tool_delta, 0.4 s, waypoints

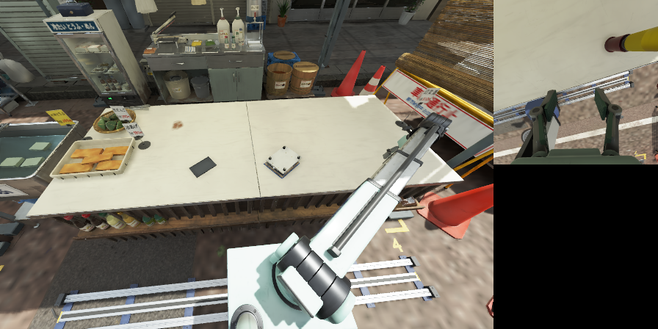R 763 657 552, 0 100 5, 98 1 -20, 65. Base. Head -5 52. Camera 852, 0 79 61, 100 0 0

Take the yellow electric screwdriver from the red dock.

R512613513499495506500 B500500500
